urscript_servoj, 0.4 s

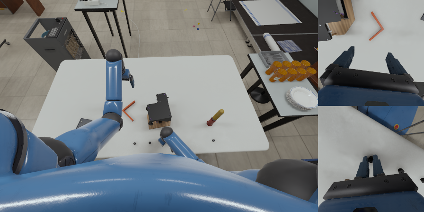R joints -41 -6 79 0 -74 -3, 303 -20 22, 0 0 -100, -69 72 0, 16. L joints 6 27 88 1 -115 -6, 577 268 305, 1 0 -100, 0 100 0, 93. Torso joints 831. Base. Camera 94 6 977, 46 4 -89, 9 -100 0
servoj([-0.7187, -0.0984, 1.3862, 0.0018, -1.2876, -0.0438]) # right
rq_move(211) # right
servoj([0.1078, 0.4683, 1.5388, 0.0131, -2.0077, -0.1084]) # left
rq_move(3) # left
set_torso([0.831])
set_base([0.000, 0.000, 0.0000])

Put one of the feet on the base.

servoj([-0.6648, -0.1121, 1.4835, 0.0798, -1.3777, -0.0044]) # right
rq_move(255) # right
servoj([0.1317, 0.4403, 1.5058, 0.2679, -2.0113, -0.0970]) # left
rq_move(71) # left
set_base([0.000, 0.000, 0.0002])
